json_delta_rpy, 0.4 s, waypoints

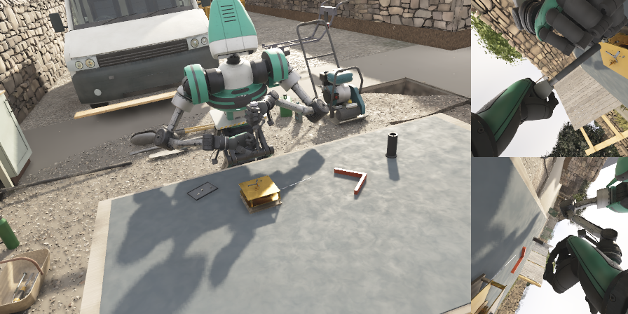R 455 -35 888, 74 62 -26, -65 76 0, 0, tips 18 40 106, 19 54 107, 7 43 71, -10 40 63, -21 39 57. L 512 -37 1040, 100 -6 0, 6 100 4, 0, tips 35 -65 102, 20 -38 68, 5 -37 68, -9 -32 64, -21 -31 62. Base. Camera 1678 -369 1563, -87 16 -47, 26 96 -14

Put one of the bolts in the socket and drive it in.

{"right": {"position": {"x": -0.2, "y": -0.3, "z": -0.4}, "thumb": {"thumb_x": 0.0, "thumb_y": 0.6, "thumb_z": -0.5}, "index": {"index_x": 0.3, "index_y": -1.0, "index_z": -0.4}, "middle": {"middle_x": -0.1, "middle_y": 0.2, "middle_z": -0.5}, "ring": {"ring_x": 0.0, "ring_y": 0.0, "ring_z": 0.1}, "little": {"little_x": 0.2, "little_y": 0.0, "little_z": 0.0}}, "left": {"position": {"x": -0.1, "y": -8.2, "z": -2.0}, "rotation": {"roll": 0.0, "pitch": 0.4, "yaw": -5.5}, "thumb": {"thumb_x": -2.0, "thumb_y": -7.2, "thumb_z": -4.3}, "index": {"index_x": 0.8, "index_y": -6.1, "index_z": -11.6}, "middle": {"middle_x": 0.4, "middle_y": -6.0, "middle_z": -10.5}, "ring": {"ring_x": -0.5, "ring_y": -9.0, "ring_z": -12.5}, "little": {"little_x": -1.2, "little_y": -10.0, "little_z": -14.9}}, "base": {"forward": -0.2, "left": -0.3, "turn_left": 0.0}}
